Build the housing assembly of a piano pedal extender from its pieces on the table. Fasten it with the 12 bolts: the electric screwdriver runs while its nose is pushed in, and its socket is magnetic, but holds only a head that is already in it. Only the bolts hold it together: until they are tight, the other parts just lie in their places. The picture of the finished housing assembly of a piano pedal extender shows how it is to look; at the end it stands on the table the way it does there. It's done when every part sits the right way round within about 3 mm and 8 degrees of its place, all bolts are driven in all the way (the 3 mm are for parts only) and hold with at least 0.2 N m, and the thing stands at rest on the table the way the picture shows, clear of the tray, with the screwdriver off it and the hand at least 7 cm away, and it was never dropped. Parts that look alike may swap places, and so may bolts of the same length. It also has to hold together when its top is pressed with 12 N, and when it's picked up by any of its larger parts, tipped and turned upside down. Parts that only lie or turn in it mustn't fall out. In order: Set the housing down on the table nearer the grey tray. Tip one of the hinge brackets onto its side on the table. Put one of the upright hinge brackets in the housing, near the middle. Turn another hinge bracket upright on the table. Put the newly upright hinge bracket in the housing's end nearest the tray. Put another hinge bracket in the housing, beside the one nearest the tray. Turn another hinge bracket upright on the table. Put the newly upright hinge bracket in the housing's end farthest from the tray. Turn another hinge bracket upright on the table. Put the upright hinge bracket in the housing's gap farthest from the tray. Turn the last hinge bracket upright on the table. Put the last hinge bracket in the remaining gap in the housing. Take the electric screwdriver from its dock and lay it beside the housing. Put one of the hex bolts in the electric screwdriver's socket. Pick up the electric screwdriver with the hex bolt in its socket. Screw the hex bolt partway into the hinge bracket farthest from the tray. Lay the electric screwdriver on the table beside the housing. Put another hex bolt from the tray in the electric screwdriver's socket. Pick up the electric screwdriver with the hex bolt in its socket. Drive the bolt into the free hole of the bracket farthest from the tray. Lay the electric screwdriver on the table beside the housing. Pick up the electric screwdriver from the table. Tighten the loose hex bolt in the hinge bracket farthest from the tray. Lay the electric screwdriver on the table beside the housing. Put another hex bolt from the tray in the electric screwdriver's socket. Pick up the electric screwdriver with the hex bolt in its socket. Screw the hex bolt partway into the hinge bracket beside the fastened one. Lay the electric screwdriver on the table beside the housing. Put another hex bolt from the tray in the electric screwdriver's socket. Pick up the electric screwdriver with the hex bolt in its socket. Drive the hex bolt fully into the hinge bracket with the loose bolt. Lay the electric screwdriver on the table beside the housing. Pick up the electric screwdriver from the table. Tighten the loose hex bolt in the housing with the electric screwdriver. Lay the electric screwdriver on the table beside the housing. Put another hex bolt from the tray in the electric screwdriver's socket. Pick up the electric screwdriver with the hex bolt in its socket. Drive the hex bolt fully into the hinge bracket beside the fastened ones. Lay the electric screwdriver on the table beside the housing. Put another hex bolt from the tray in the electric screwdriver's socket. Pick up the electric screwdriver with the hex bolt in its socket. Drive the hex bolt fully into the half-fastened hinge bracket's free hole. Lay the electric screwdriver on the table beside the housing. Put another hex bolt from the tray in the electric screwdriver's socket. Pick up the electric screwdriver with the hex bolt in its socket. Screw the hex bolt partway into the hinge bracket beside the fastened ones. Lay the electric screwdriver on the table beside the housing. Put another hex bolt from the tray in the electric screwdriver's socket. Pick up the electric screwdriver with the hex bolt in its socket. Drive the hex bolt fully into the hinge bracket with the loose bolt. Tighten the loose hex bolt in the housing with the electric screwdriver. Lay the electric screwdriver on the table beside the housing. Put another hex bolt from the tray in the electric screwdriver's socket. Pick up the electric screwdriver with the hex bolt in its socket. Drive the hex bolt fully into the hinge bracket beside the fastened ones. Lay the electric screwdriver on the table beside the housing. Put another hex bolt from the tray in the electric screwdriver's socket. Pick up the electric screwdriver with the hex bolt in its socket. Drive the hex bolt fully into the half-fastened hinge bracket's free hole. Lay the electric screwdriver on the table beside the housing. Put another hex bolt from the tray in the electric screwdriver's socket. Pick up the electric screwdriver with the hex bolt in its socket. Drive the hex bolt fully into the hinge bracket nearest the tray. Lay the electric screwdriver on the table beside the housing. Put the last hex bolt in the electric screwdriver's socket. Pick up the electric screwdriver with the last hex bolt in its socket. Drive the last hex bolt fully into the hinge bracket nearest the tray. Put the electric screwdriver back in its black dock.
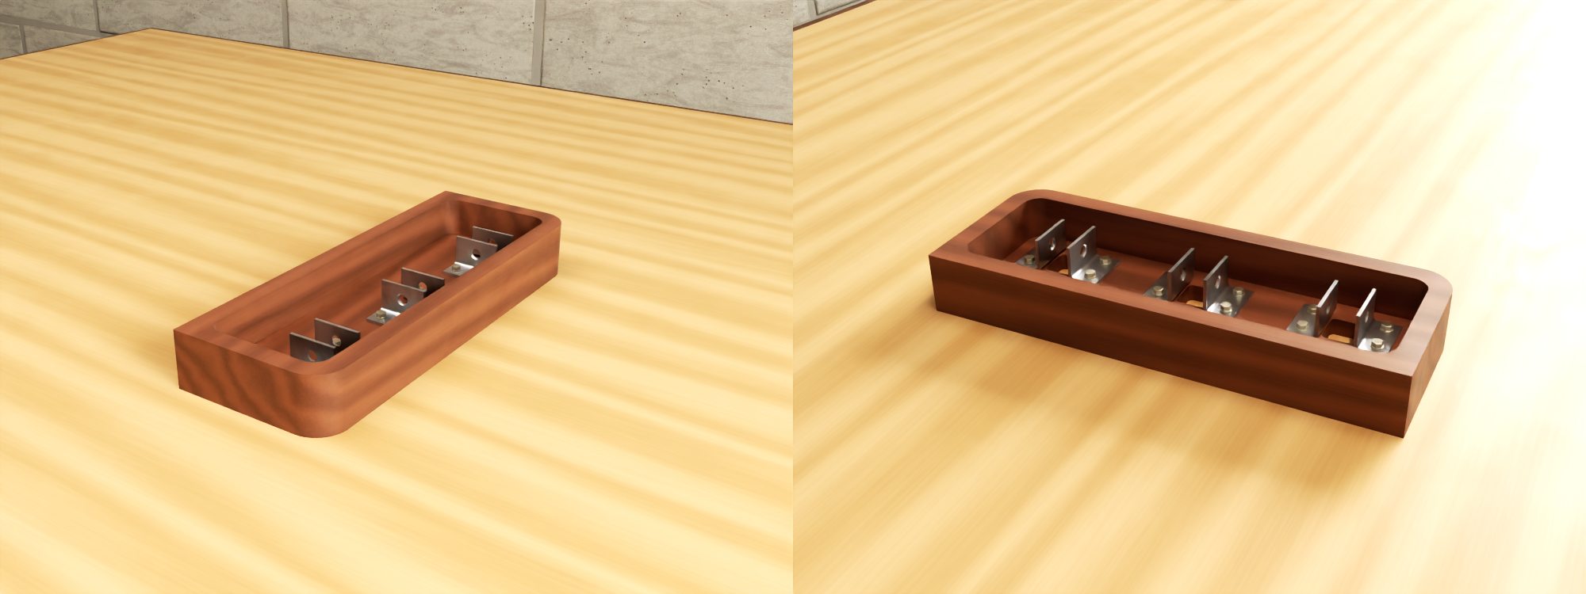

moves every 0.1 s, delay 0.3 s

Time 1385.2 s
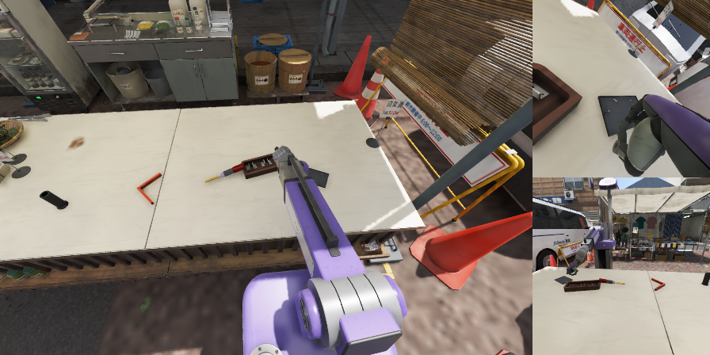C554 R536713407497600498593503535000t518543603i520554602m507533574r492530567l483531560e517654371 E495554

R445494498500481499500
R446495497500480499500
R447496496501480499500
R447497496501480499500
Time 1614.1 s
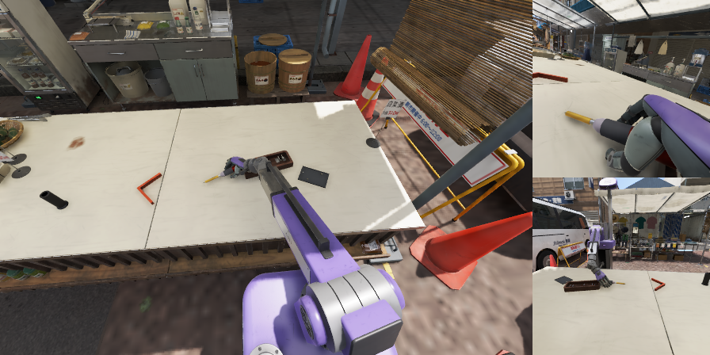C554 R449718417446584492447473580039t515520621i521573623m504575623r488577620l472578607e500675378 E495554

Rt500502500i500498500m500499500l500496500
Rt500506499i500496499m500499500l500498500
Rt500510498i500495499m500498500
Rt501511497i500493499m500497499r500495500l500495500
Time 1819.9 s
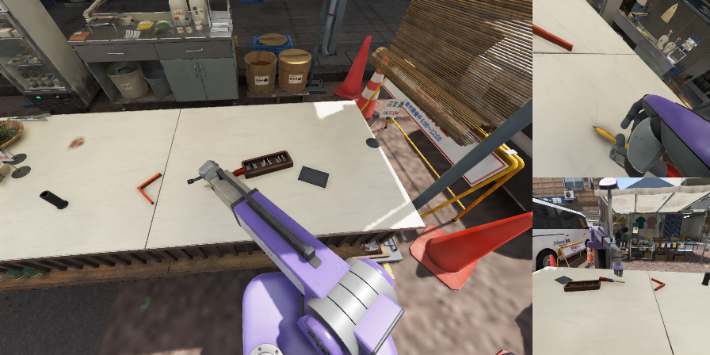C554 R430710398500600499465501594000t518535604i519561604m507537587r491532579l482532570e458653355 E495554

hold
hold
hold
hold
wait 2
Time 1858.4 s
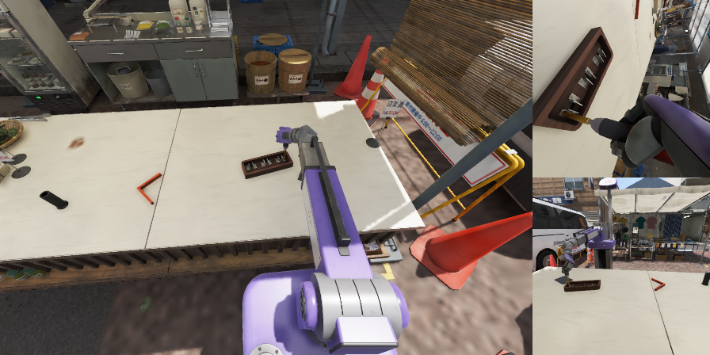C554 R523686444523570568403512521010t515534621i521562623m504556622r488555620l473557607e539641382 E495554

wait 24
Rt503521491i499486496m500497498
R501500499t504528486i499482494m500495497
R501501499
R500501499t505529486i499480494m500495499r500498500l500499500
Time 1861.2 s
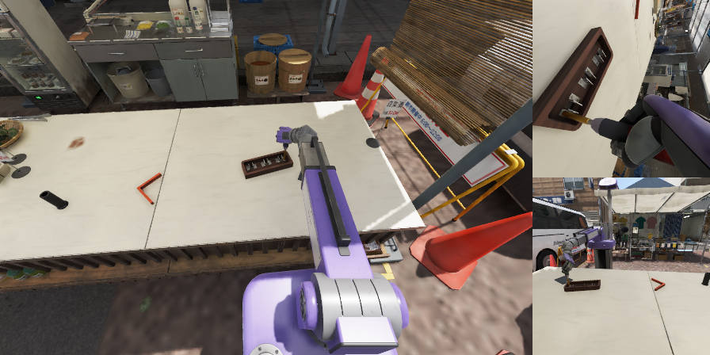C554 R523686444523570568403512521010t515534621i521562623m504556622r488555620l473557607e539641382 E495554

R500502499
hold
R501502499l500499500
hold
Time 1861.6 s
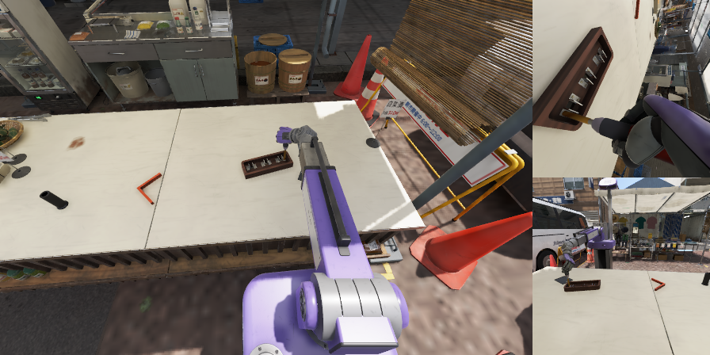C554 R523686444523570568403512521006t514535620i520562623m504550619r488555620l473556607e539641382 E495554

hold
R501502500
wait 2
R501502499
hold
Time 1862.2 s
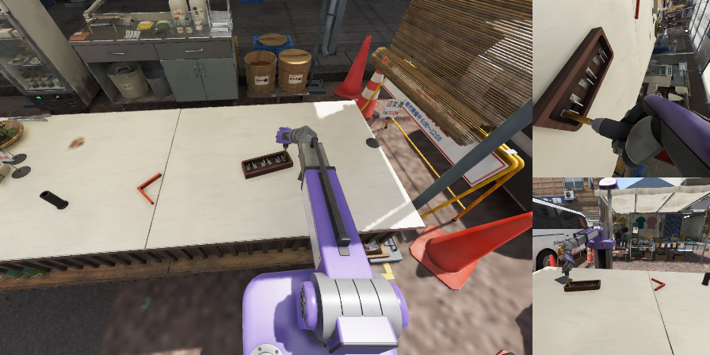C554 R523687444523570568403512521005t513535620i520561622m504549619r488553620l473555607e539641382 E495554

hold
R500503500
hold
hold
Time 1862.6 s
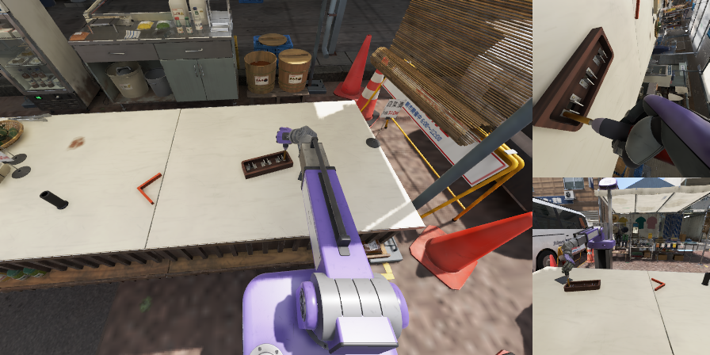C554 R523687444523570568403512521005t513535620i520561622m504549619r488554620l472555607e539641382 E495554

hold
R501503499
hold
hold
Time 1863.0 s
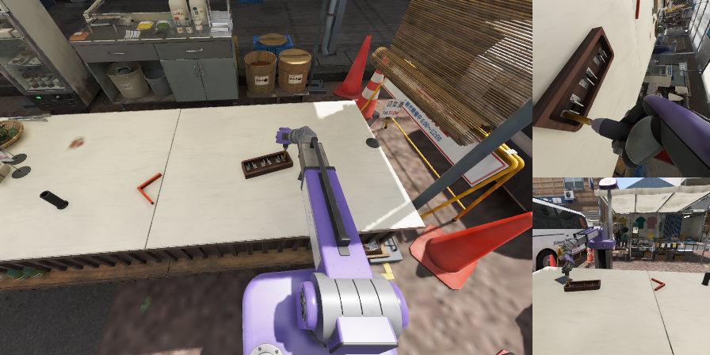C554 R523687444523570568403512521005t513535620i520561622m504549619r488553620l472555607e538642382 E495554

hold
R501503500
hold
hold
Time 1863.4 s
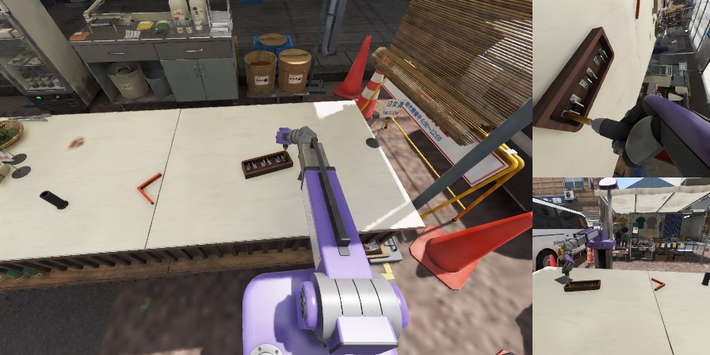C554 R523687444523570568403512521005t513535620i520561622m504549619r488553620l472555607e538642382 E495554

R501503499
hold
R501503500
R501503500
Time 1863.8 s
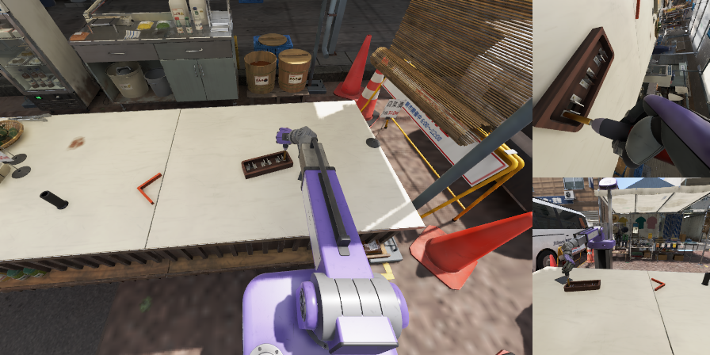C554 R523688444523570568403512521005t513535620i520561622m504549619r488553620l472555607e539642382 E495554

hold
hold
R501503500
hold
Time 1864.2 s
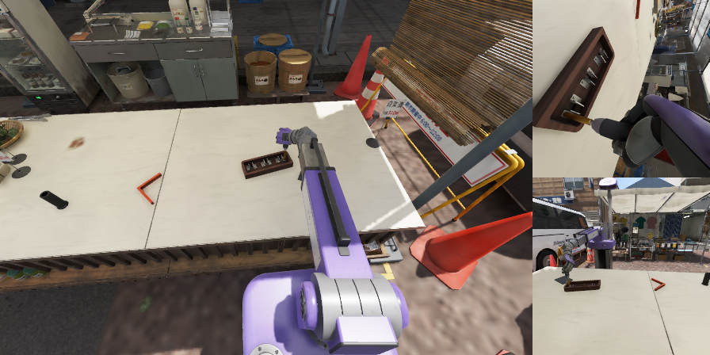C554 R523688444523570568403512521005t513535620i520561622m504549619r488553620l472555607e539642382 E495554

hold
hold
hold
hold
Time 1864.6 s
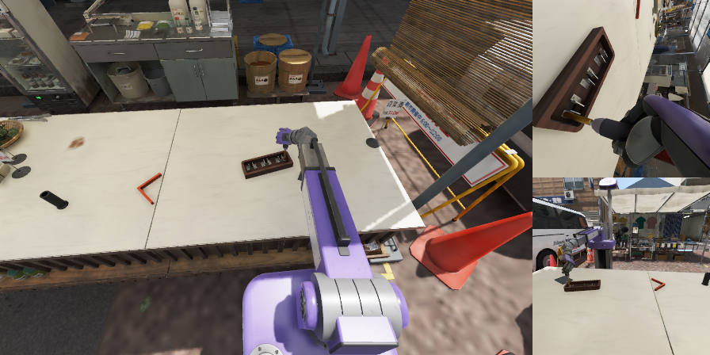C554 R523688444523570568403512521005t513535620i520561622m504549619r488553620l472555607e539642382 E495554

hold
hold
hold
hold
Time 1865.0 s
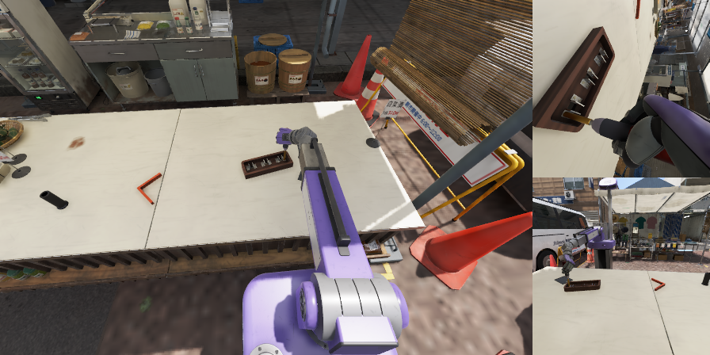C554 R523688444523570568403512521005t513535620i520561622m504549619r488553620l472555607e539642382 E495554

hold
hold
R500502498t507526487
hold
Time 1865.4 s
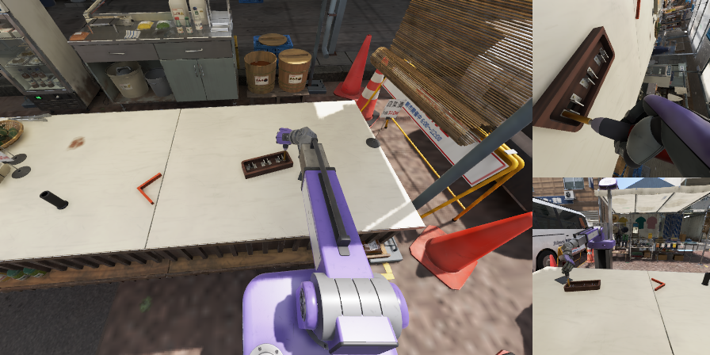C554 R523688444523569568403511521002t511537619i520560622m504549619r488553620l473555607e539643382 E495554

hold
hold
Rt506523490i500483495m500501500
R500500499t505519492i501486496m500502501
R500499499t505516494i501487497m500503501
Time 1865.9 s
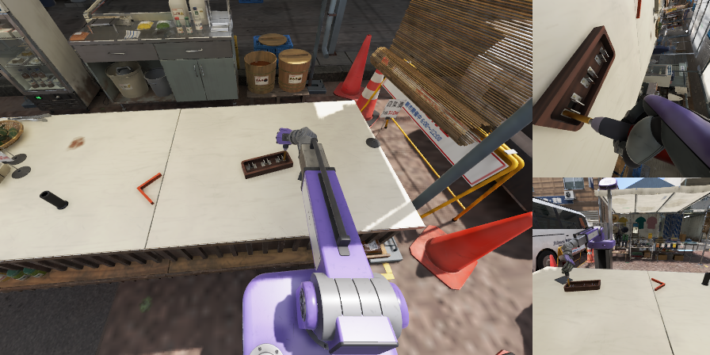C554 R523688444524569569403512521002t512538619i520560622m504549619r488553620l473555607e539643382 E495554

R500498500t505515495i501488497
R500498501497500500500t504514495i499489497
R500499505494500500500t504513495i499490497
R500501510490500500500t504513496m500501501
R499502516485500500500t504512496
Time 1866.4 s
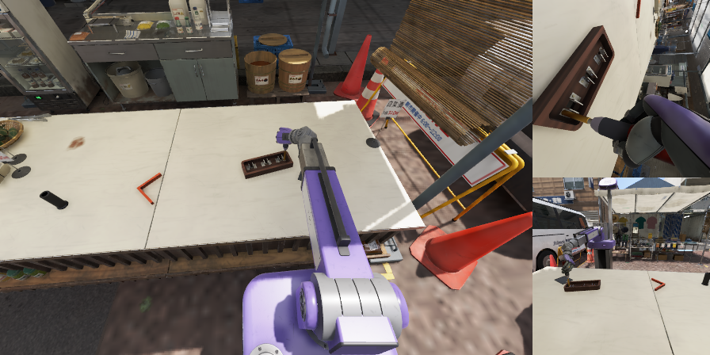C554 R523687445523569568403512521005t513536620i521560622m504552620r488553620l473555607e538642382 E495554

R499502520482500499500
R499504522481500499500t504512496i500491498
R499505521481500499500
R499506520481500499500
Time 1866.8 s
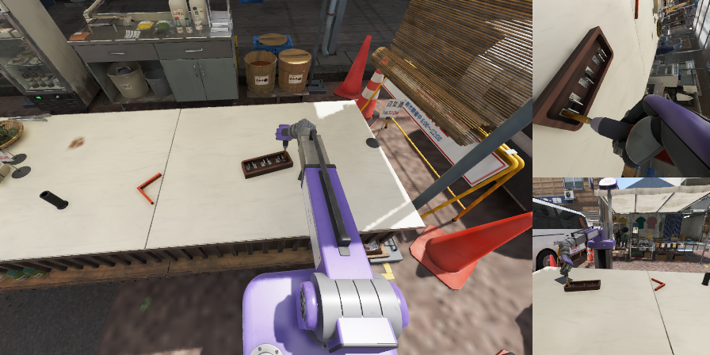C554 R523688449524577559403515519006t513536620i521560622m504553621r488553620l473555607e538639389 E495554

R500506517483500499500
R500504512488501499500t503511497
R500502506492501500500
R500498501
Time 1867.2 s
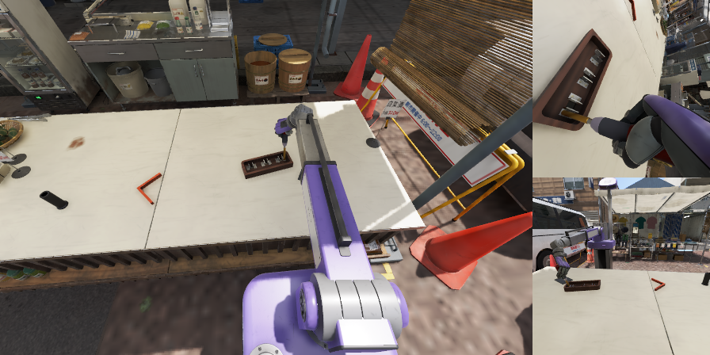C554 R522691456525589539403521515006t513536620i521561622m504553621r488553620l473555607e537636408 E495554

R500494499
R500490498
R500486499
R499484499t502511496
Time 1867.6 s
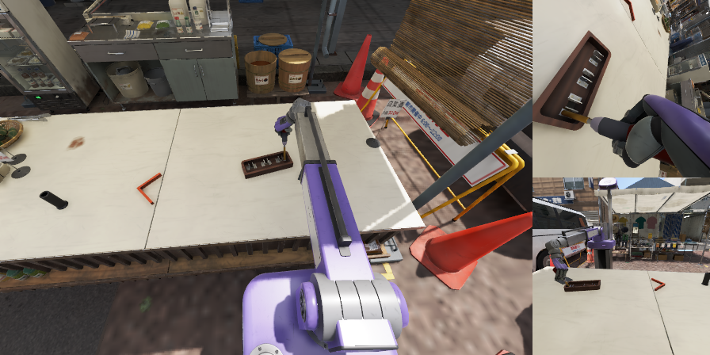C554 R522692459526592530404523513006t513536620i521561622m504553621r488553620l473555607e537636417 E495554

R497483498
R492483496
R490485496
R493490497
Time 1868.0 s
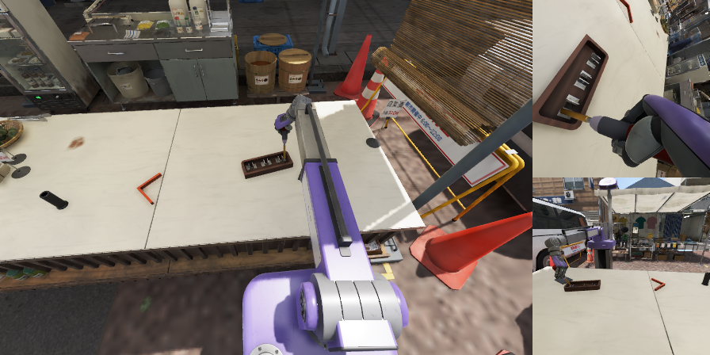C554 R522687458526592530404523513005t515537620i521561622m504553621r488553620l473555607e536632417 E495554

hold
R500498499
hold
hold
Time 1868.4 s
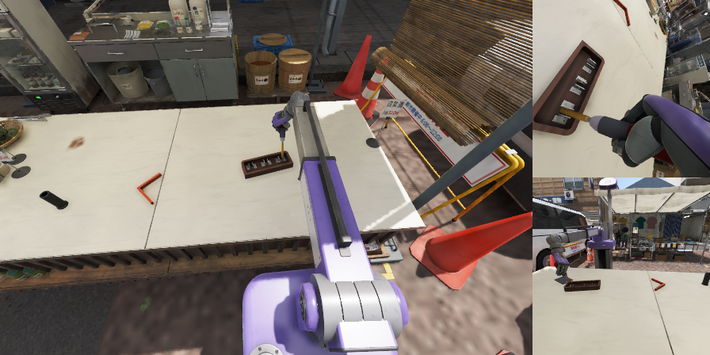C554 R519683457526592530404523513005t515537620i521561622m504553621r488553620l473555607e534628416 E495554

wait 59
R499496498
R494491497499501501500
R487486496497503502500
R478487494495506504500
R471491492493509505500
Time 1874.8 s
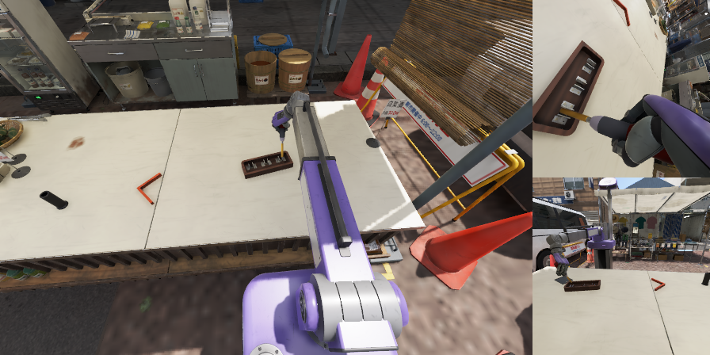C554 R519683457526592530404523513005t515537620i521561622m504553621r488553620l473555607e534628416 E495554

R467496490492511507500
R468499491491512509500
R469502491491513510500
R471504491490514511500
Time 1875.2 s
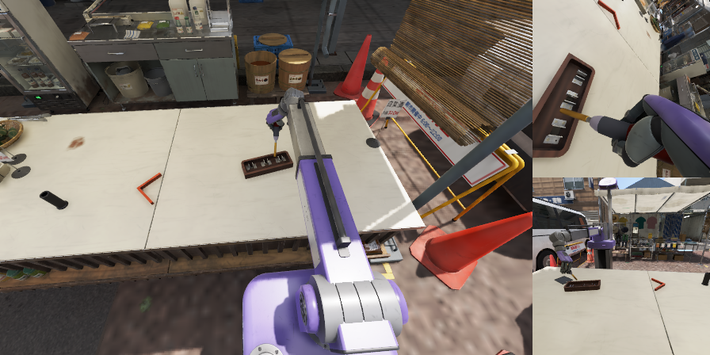C554 R510679455523595522404519520005t515537620i521561622m504553621r488553620l473555607e528625416 E495554

R473506489491514512500
R475508487491514512500
R476510485492514512500
R477511484492514513500
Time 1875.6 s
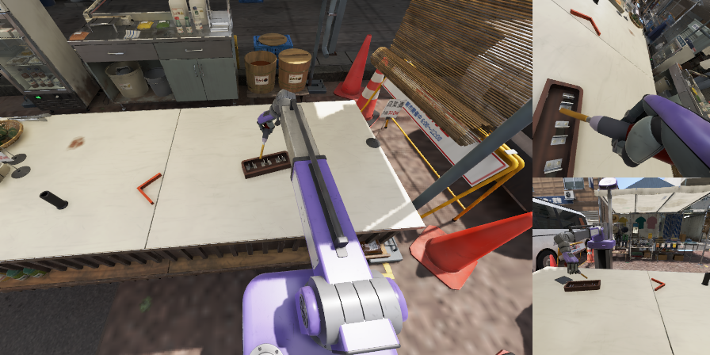C554 R498681451514599506407511535005t515537620i521561622m504553621r488553620l473555607e521626416 E495554

R478511483493514513500
R479511481494514513500
R478513478495514513500
R476515475495515514500
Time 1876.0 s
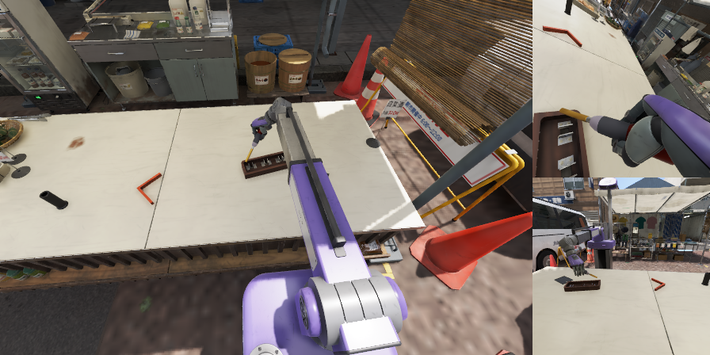C554 R487685445498600494414501551005t515537620i521561622m504553621r488553620l473555607e518632413 E495554

R474518473496514514500
R471519472496514515500
R468520469497514515500
R465521466497514514500
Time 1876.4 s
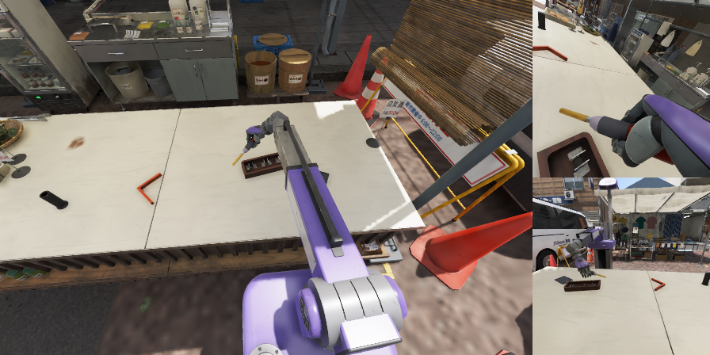C554 R478691437479597489426492567005t515537620i521560622m504553621r488553620l473555607e516640403 E495554

R463524466498513512500
R463525470499511511500
R467526477500509509500
R475524484500506507500
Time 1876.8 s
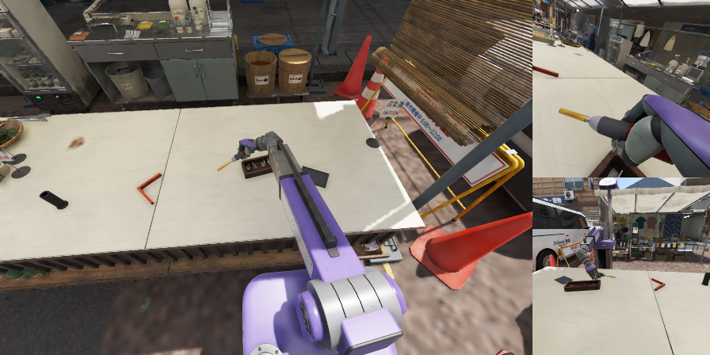C554 R464700425460591491442483580005t515537620i521560622m504553621r488553620l473555607e510652388 E495554

R485523490500504504500
R493519495500502503500
R499510498
hold
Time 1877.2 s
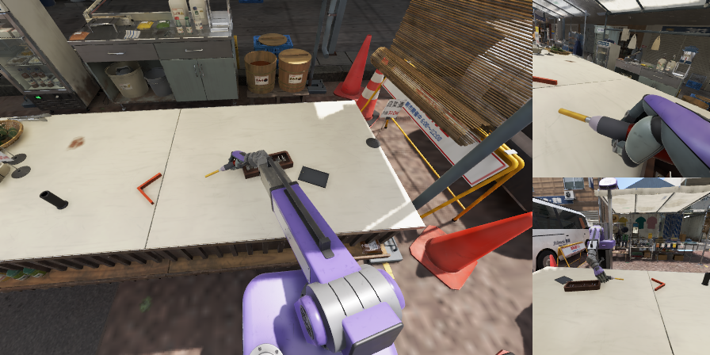C554 R452710418449586495453478585005t515537620i521560622m504553621r488553620l473555607e501664376 E495554

hold
hold
hold
hold
hold
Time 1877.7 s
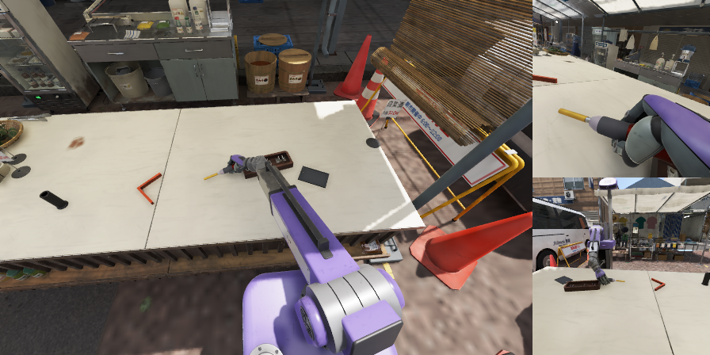C554 R451714417448585496455477586005t515537620i521560622m504553621r488553620l473555607e499670375 E495554

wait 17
R501499500500501499500
R501503500500503498500
R500506501500504498500
R500507500
R501506500
R502504499
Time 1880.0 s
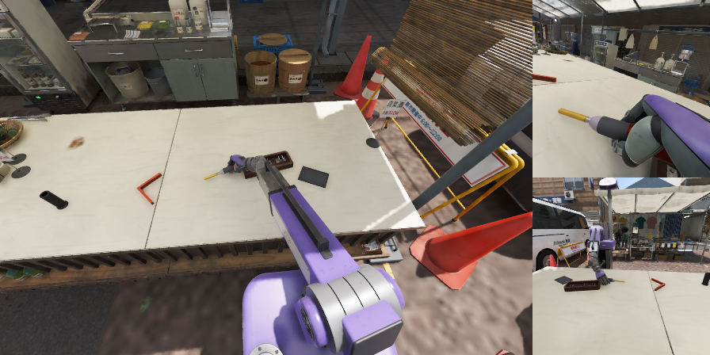C554 R451715417449586496456477587005t515537620i521560622m504553621r488553620l473555607e499670375 E495554

R501503499t501506498i500495499
R501501499t500501500i500499500
Rt500499500i500501500m500501500r500501500l500501500
hold
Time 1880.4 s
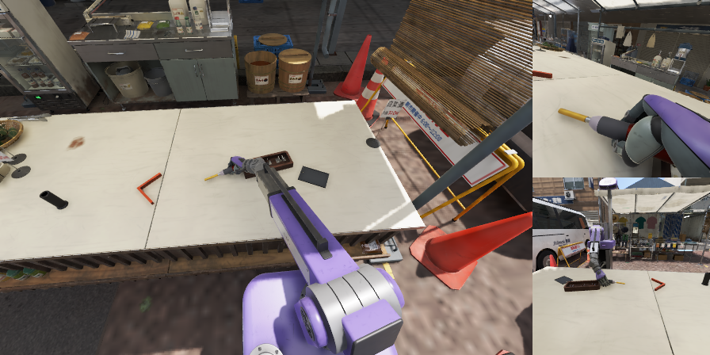C554 R451718418449586497457478588005t515537620i521560622m504553621r488553620l473555607e498672374 E495554

Rt500500499i500501500m500502500r500502500l500502500
Ri500501500m500502500r500502500l500502500
Rt501500499i500502500m500503500r500503500l500503500
Rm500502500l500502500
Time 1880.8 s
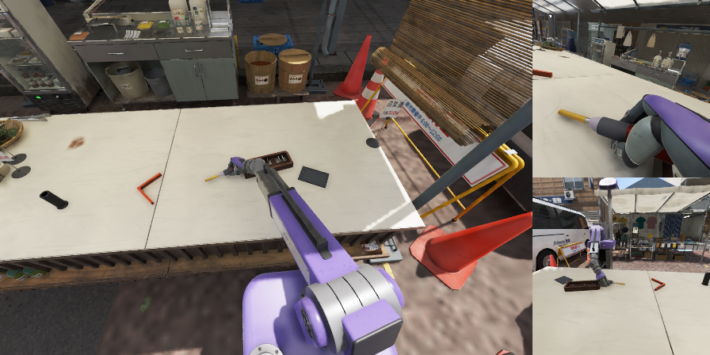C554 R451719418450586497457478588009t514534621i521562623m504554621r488554620l473556607e498673374 E495554

Rt501498500i500503500m500503500r500503500l500503500
Rt501493501i500505500m500509501r500508500l500508500
Rt500492501i500505500m500511501r500507499l499512500
Rt500494501m500509501r500511500
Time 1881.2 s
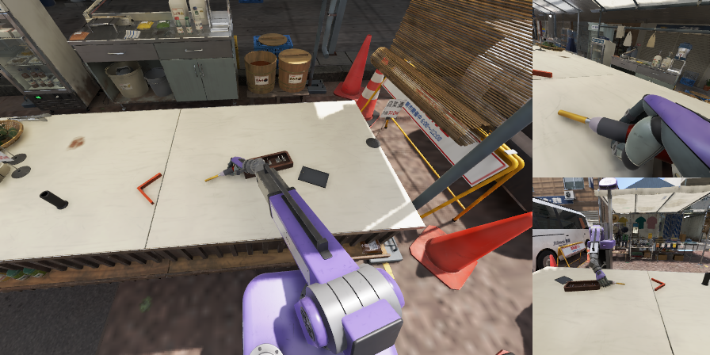C554 R451718418449586497457478588012t515533620i521564623m504556621r488557620l473558607e498673374 E495554

Rt500498501m500505501r500507500
Rl500502500
Rt500497501i500503500m500504500r500504500l500504500
Rt500494500i500506500m500507500r500506500l500506500
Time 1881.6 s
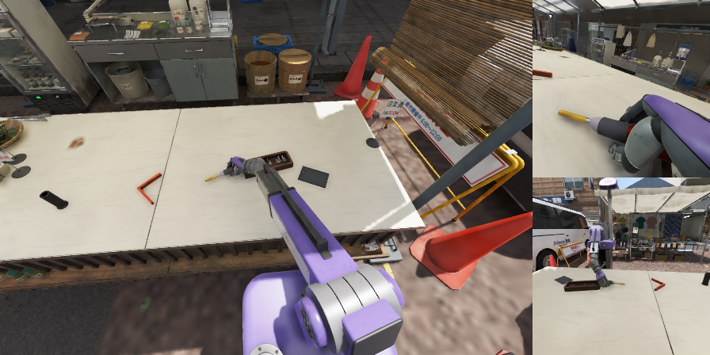C554 R451718418450586497457478588026t515527621i521569623m504567622r488565619l472569608e498673374 E495554

Rt500494500
hold
hold
hold
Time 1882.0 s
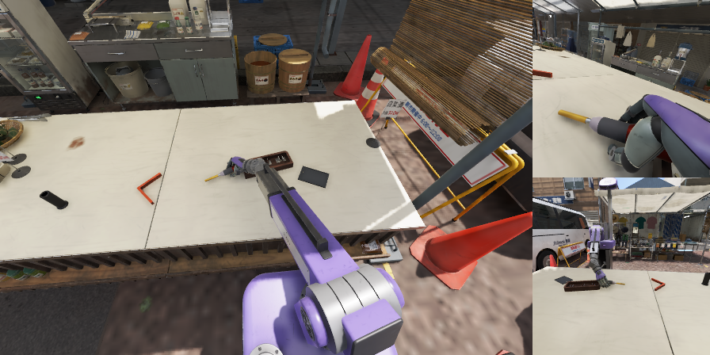C554 R451718418450586497457478588033t515524622i521572623m504571623r488572619l472574608e498673374 E495554

Rt500497500i500503500m500503500r500503500l500503499
Rt500494500i500506500m500506500r500507500l500506499
R501498499t500493500i500507500m500506500r500507500l500507499
hold
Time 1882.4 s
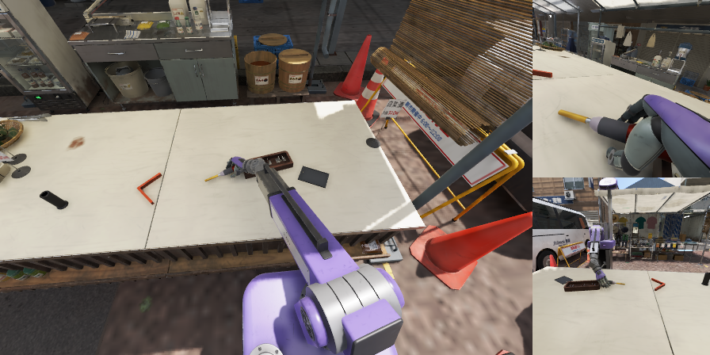C554 R451718418450586497457478588040t515520622i521575623m504575623r488575619l472577607e498673374 E495554

Ri500502500m500502500
hold
hold
hold
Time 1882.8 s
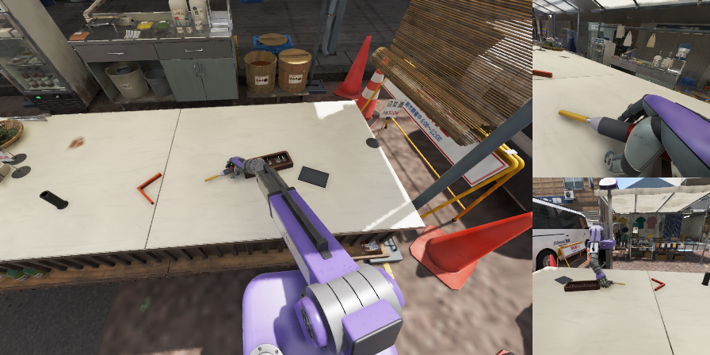C554 R451718418450586497457478588053t515514622i521582623m504581623r488582619l472584606e498673374 E495554

R501498499
R502494498
R503489496
R505480494
R505473493
R503468495
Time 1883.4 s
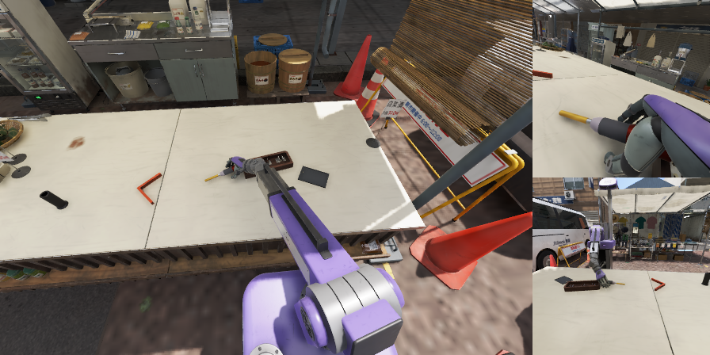C554 R451717417450586497457478588054t515513622i521582623m504582623r488582619l472584606e498672374 E495554

R501469497
R500479499
R500490499
hold
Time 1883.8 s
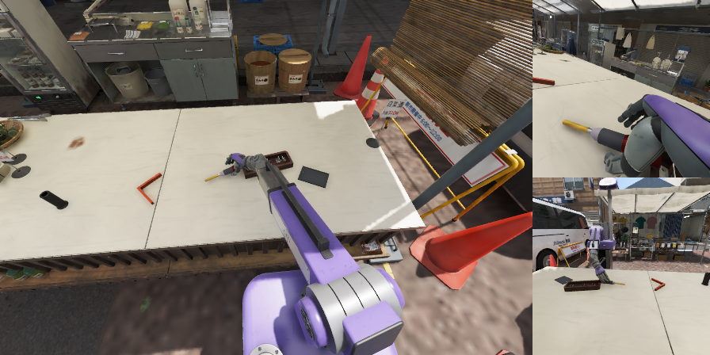C554 R452708415450586497458478588054t515513622i521582623m504582623r488582619l472584606e499664371 E495554

hold
hold
hold
hold
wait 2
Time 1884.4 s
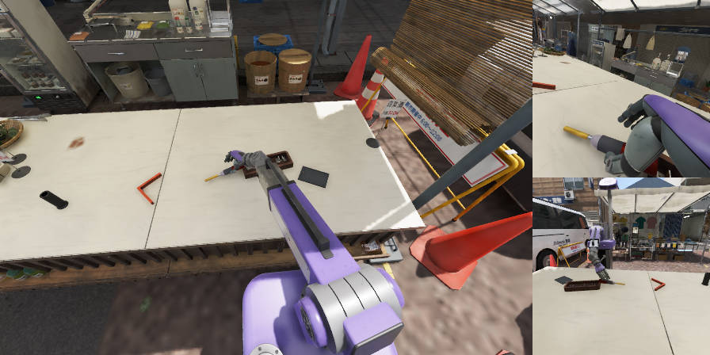C554 R452704415450586497457478588054t515513622i521582623m504582623r488582619l472584606e499660371 E495554

R501498500
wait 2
Rt500498501i499503500m500496499r500499500
Rt500491501i498510499m500485496r500489499l501495501
Rt500483501i496517497m501469485r501470488l503476499
Rt500481500i495518496m502461470r503454468l507458486
Rt500485499m502470469r503463465l508456469
Rr503479474l506472467
